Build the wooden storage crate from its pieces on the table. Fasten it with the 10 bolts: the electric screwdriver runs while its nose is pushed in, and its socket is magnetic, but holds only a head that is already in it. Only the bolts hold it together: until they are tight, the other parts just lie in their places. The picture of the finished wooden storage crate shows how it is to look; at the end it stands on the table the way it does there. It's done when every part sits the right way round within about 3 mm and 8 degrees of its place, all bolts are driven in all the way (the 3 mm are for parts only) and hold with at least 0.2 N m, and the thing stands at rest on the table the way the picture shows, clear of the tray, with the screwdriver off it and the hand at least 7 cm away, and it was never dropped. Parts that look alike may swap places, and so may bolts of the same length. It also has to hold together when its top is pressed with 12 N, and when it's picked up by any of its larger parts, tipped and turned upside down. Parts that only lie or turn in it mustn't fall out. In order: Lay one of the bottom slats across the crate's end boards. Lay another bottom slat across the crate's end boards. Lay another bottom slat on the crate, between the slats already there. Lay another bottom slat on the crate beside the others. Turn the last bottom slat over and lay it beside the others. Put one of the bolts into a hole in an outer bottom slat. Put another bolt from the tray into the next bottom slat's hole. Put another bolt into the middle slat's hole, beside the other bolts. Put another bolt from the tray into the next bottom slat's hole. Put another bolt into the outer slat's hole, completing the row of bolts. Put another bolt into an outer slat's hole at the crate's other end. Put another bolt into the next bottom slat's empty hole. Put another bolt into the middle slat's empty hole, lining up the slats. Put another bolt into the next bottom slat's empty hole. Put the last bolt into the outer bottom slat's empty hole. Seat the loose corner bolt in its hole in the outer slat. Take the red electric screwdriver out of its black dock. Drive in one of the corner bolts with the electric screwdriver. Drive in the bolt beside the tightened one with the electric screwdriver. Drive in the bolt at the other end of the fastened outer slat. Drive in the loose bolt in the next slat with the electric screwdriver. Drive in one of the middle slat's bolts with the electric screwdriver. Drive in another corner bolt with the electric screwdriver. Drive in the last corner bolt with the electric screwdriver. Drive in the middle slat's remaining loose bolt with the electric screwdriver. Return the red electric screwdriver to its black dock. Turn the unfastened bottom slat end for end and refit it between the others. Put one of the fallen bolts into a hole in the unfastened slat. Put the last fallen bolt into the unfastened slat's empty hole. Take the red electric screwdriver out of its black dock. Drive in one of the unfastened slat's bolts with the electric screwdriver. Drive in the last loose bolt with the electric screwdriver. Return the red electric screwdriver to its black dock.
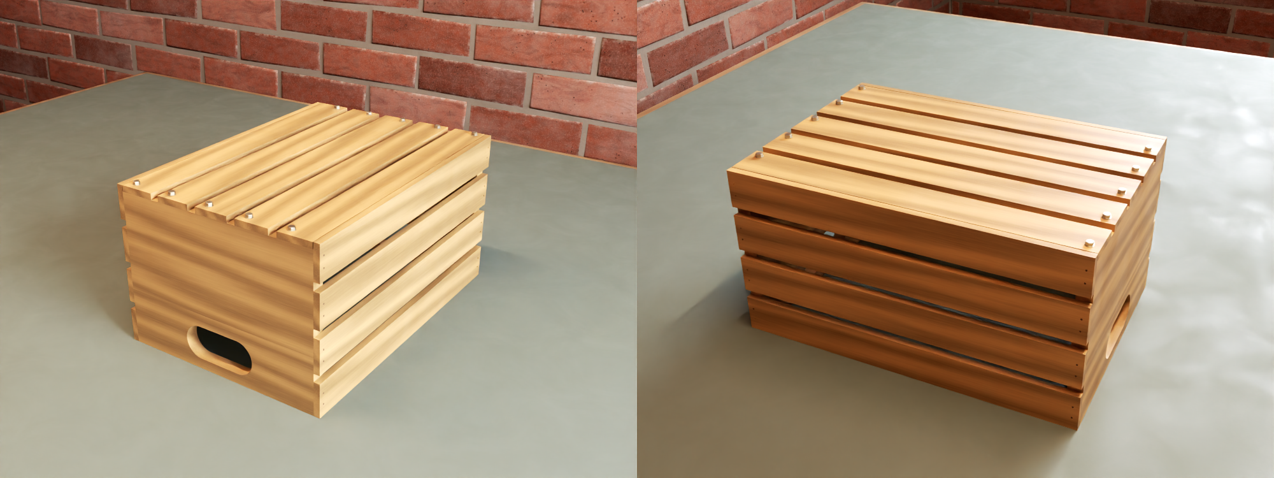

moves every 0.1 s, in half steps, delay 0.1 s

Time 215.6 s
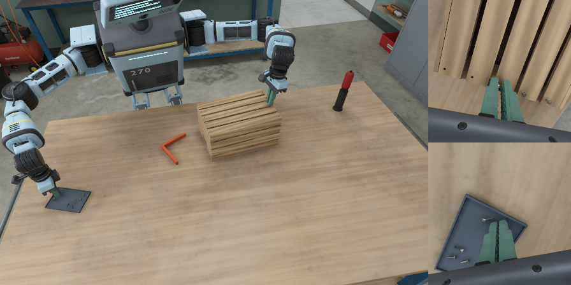C546 R334732404501600500448500585002e303660474 L552691487487599494463501593006e558647566

L500504500
L500504500
L500504500500500500515
L500502500500500500510
